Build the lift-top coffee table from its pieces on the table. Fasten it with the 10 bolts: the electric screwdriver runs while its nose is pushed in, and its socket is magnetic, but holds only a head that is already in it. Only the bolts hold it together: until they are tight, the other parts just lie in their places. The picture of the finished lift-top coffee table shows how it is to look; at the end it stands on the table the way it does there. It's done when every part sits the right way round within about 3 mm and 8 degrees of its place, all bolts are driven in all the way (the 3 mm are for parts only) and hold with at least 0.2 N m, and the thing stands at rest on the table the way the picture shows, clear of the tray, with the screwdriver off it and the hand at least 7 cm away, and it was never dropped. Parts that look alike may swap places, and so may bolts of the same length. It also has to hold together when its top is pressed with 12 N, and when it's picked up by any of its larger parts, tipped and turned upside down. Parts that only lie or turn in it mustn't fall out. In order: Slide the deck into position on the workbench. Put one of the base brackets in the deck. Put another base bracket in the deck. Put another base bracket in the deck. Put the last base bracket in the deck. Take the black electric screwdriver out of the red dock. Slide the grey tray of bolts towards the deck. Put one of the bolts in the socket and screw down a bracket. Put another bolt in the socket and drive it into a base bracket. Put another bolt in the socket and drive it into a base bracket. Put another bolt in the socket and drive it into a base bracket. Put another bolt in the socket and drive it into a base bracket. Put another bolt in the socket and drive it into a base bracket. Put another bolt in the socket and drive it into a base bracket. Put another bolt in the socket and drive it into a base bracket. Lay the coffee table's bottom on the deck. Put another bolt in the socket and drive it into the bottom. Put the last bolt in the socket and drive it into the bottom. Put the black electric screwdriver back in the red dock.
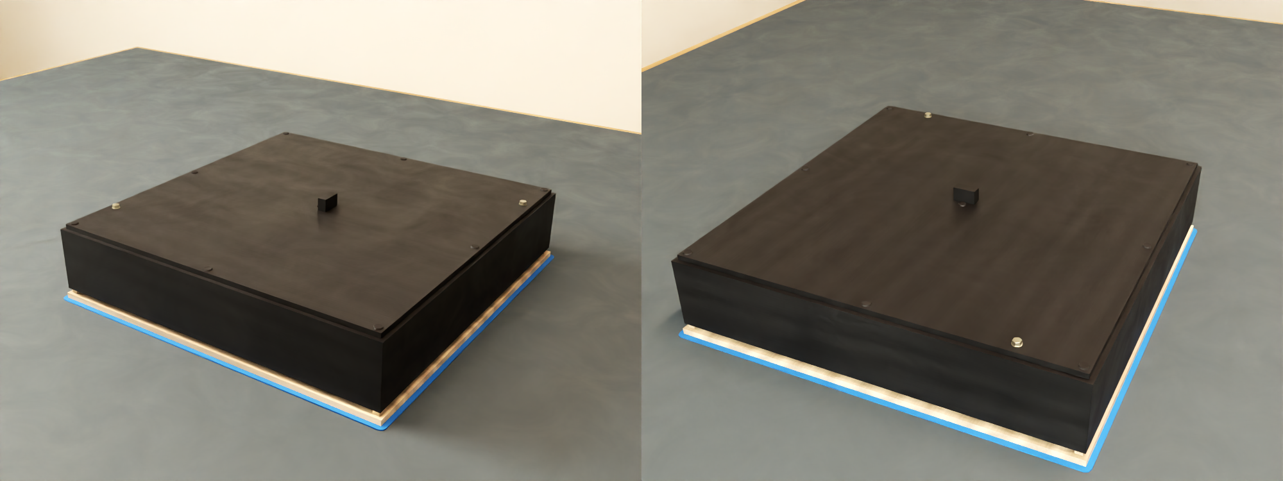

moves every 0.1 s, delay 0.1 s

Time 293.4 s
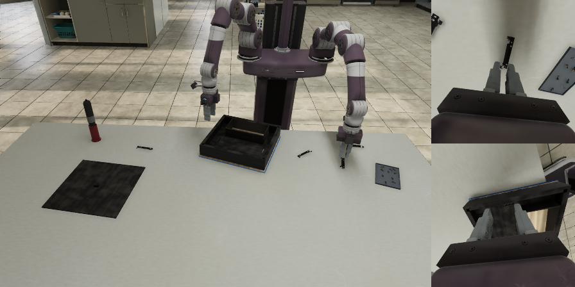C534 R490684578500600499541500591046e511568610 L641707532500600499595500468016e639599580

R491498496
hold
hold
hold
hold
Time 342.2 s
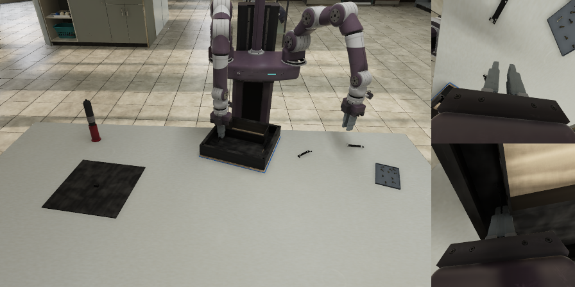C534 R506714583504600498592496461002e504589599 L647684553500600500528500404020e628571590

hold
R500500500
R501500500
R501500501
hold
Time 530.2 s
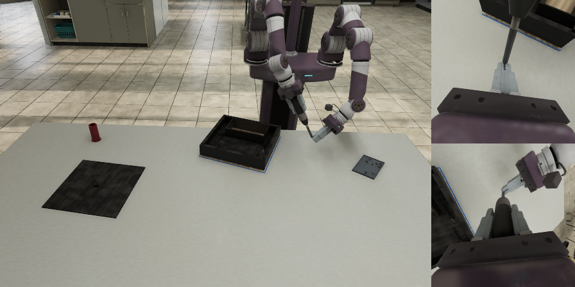C534 R590663555548587486581451468035e557562609 L610697549431571487499517599002e649594587

R501499501490484503500
R501498501490484503500
R500498502491483502500
R500498502491483502500
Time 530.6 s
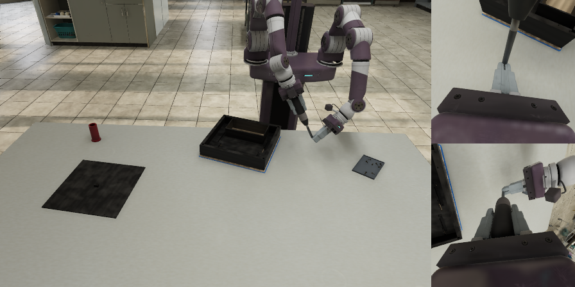C534 R591663554547587486588452495035e557563610 L610697549431571487499517599001e649594587

R500499502491484502500
R500499502491483503500
R499500501491483502500
R499500501491483502500
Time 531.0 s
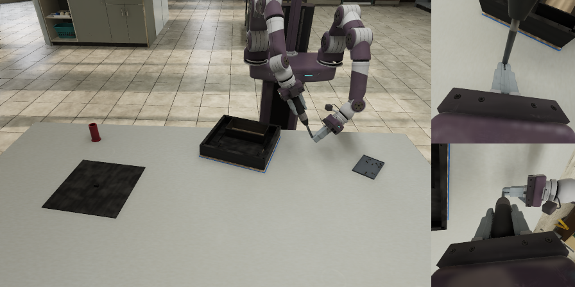C534 R591663554547587486587457523035e557564611 L610697549431571487499517599002e649594587

R499499501491484503500
R500498501491484503500
R501498501491484503500
R501499501490483503500
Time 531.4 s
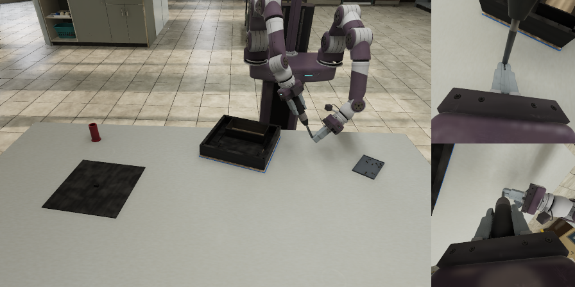C534 R591663554547587486580464548035e556565612 L610697549431571487499517599002e649594587

R500499501490483503500
R500499501491483502500
R500499501491483502500
R500498502491484502500
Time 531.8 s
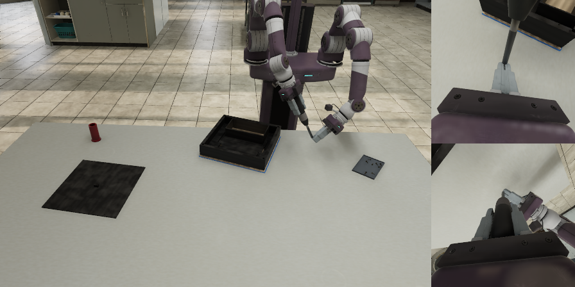C534 R591663554547587486567475570035e556566613 L610697549431571487499517599001e649594587

R500498502491484502500
R500499501491483503500
R500499501491483503500
R500499502490483502500
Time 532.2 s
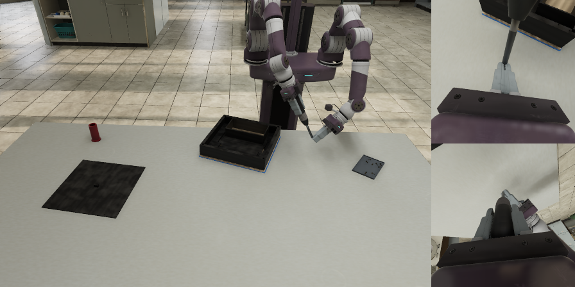C534 R591663554547587486548488587035e556567614 L610697549431571487499517599002e649594587

R500498502491484502500
R500499502491484502500
R500499501491483503500
R500499501491483503500
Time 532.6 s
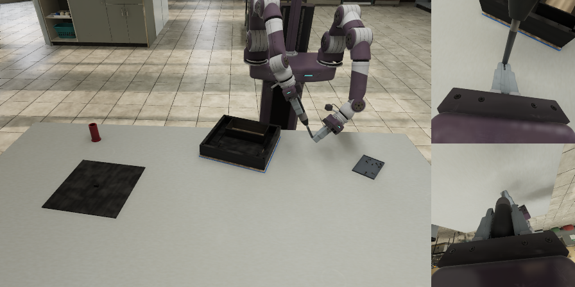C534 R591663554547587485527502596035e556568615 L610697549431571487499517599002e649594587

R500498501493488502500
R500499502497494501500
hold
hold
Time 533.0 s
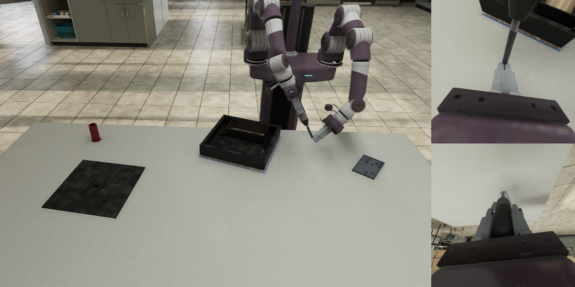C534 R591663554547587485512510599035e556569616 L610697549431571487499517599001e649594587

hold
hold
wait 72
L499499501500500500515
L499499501500500500509
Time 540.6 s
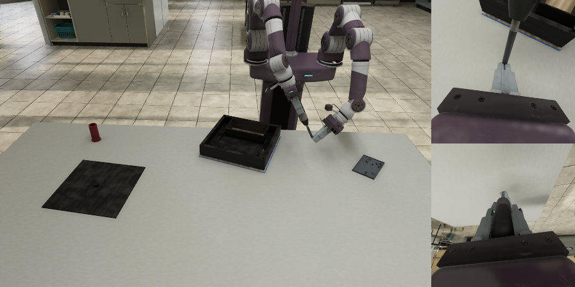C534 R591663554547587485513510599035e556569616 L610697549431571487499517599001e649594587

R500498501
hold
L501499501
L504498502
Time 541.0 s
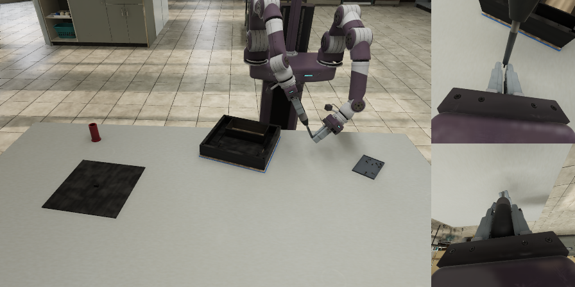C534 R591663554547587485512510599035e556569615 L609697549431571487499517599010e649594587

L507497502499500500500
R498495502e499495498 L511496501496503499500
R495493501500502500500 L516497499492508496500
R487491499502506500500e496489498 L520500497486515493500
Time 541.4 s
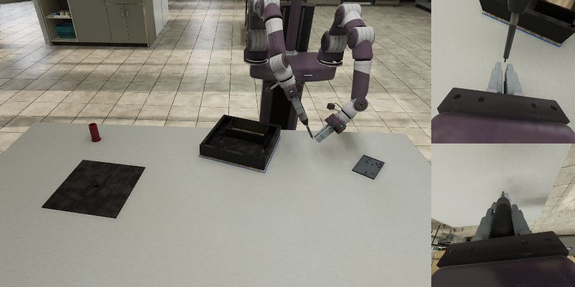C534 R591662555547587485513510599035e556568615 L613696549431571486502521598010e651594587

R476492497505512501500 L523504496480522490497
R463493493507521503500 L523505494477526488505
R453497491510527504500 L523506494476529486500
R447498491511531504500 L524505495476532485500
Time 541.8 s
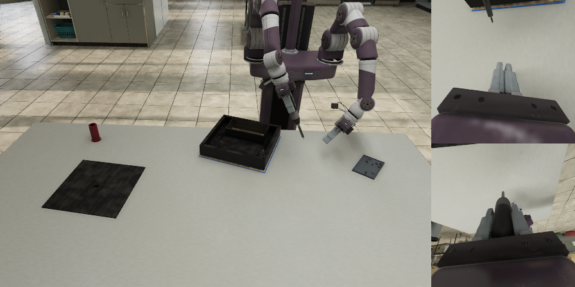C534 R579660552541590483534503594035e553564615 L623698547437577486536544582005e654594588

R445499492511533504500 L525506495476534486500
R443498493510534504500 L525506495477535486500
R443498495510533503500 L526505496479534487500
R444497496510533503500 L526504497480536487500e504505504
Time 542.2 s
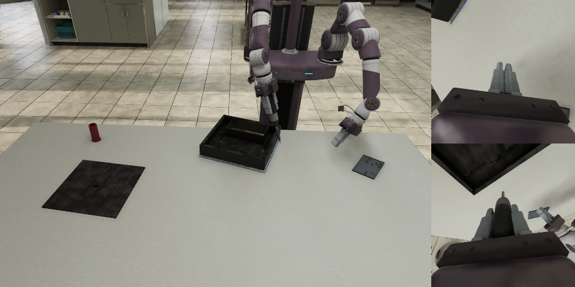C534 R556660549528594481573492568035e547561612 L633701544447584488576554536005e657595589

R446497498510533504500 L525504498481537487500
R449497499509532504500 L525503498483538487500
R451496500507531504500 L524502498484538488500
R450495502507531504500 L525502498485539488500
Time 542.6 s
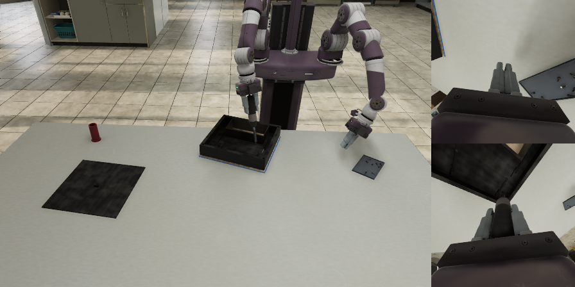C534 R534660548516598485595489528035e540560609 L644703543456589491588541477005e659597590

R449495503508531504500 L526503499486540489500
R449495504507531504500 L526502500487540490500
R450495504507531505500 L525502500489541490500
R455497505506528504500 L526501501490542491500
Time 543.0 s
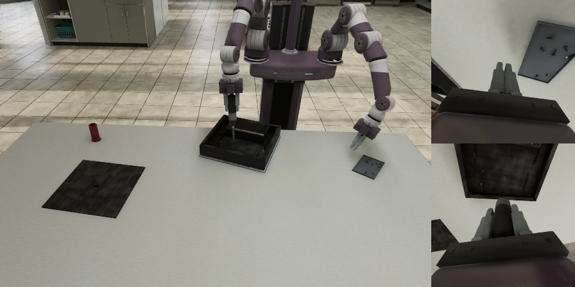C534 R511658550504600492597495478035e532562606 L656704542467594496559517421005e662599590

R462501504505523504500 L527501501491543491500
R475509502504515503500 L525500501492542492500
R485517501503509502500 L524500502494541493500e505500493
R493521500502504500500e493519491 L523501501495539495500e507498489
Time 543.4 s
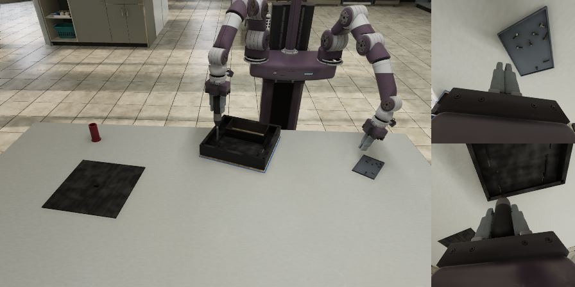C534 R500661550499600498590500456035e527565604 L666705541476597501510504401005e664601589

R497522500 L521503502496536496500
R500517500 L515507502498526497500
R500508501500500500500 L510508501498516497500
R500503501 L504510502
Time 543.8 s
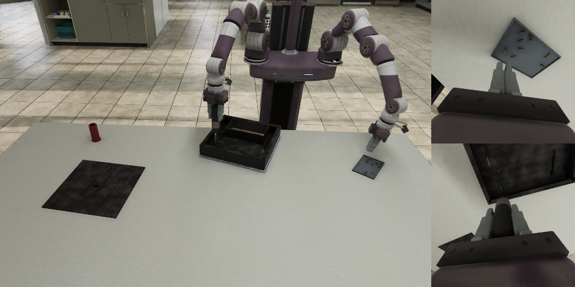C534 R498670550500600500589500454035e525571600 L673707541482598506466500406005e666601586

R500499501 L501508502
L500504501500500500500
hold
hold
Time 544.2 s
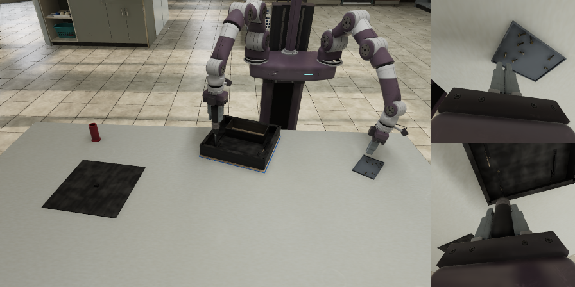C534 R498671550500600500589500454035e525572600 L673710541484598506463500407005e667604585

hold
hold
hold
hold
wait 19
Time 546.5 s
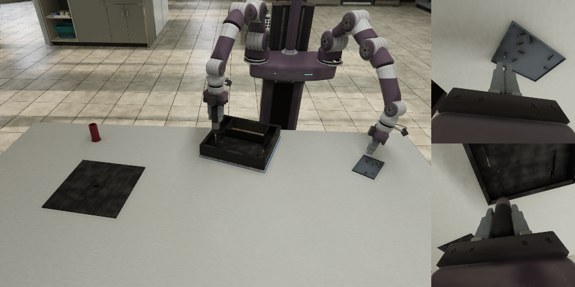C534 R498671550500600500589500454035e525572600 L673710541484598506463500407005e667604585

hold
hold
hold
hold
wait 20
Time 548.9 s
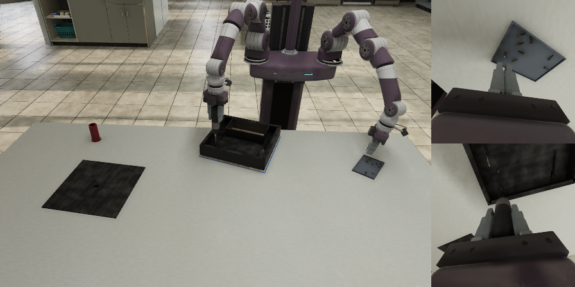C534 R498671550500600500589500454035e525572600 L673710541484598506463500407005e667604585

hold
hold
hold
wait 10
R500500501
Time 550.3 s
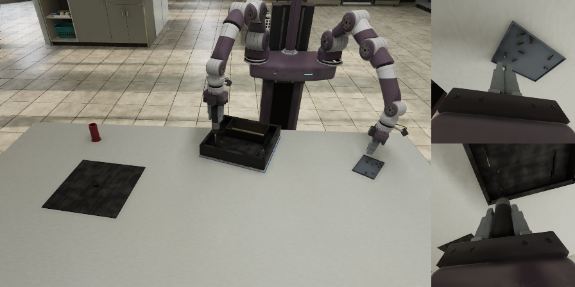C534 R498671550500600500589500454035e525572600 L673710541484598506463500407005e667604585

R500504501
R501508501 L500501501
R501511501 L500504501
R501510501 L500509501
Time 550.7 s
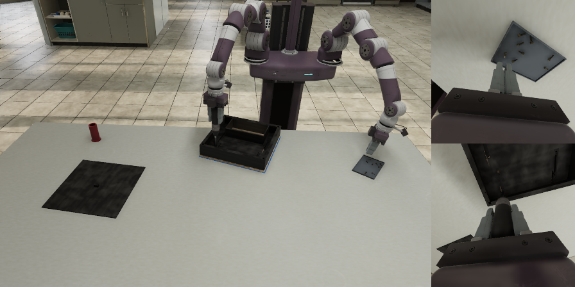C534 R499674550500600500589500454035e524574599 L673711541484598506463500407005e667604585

R501506501 L499513500500499500500
R501502502 L499514501
R500500501 L500511501
R500500501 L500507501
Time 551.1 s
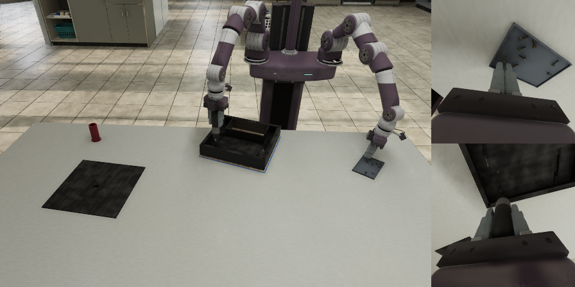C534 R499677550500600500589500454035e524576598 L673716541483598506464500407005e667609584

R500500501 L500506501
L500505501
R501499501 L500504501
L500502501
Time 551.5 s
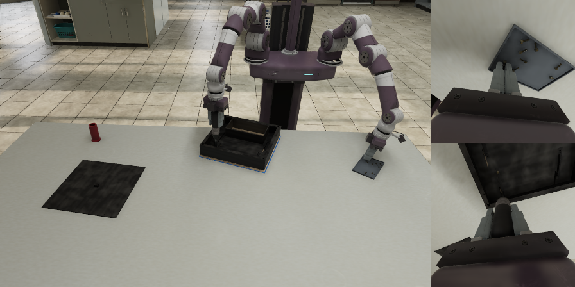C534 R499677550500600500589500454035e524576598 L673719541483598506464500407005e667611583

hold
R500498501
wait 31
L501500501500500500495
R500499501
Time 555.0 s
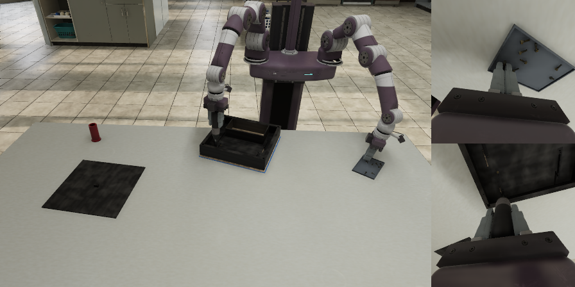C534 R499678550500600500589500454035e524576598 L673719541484598506464500407005e667612583

R500501501
R501501501
R501501501 L500499501
R501501501 L500497501
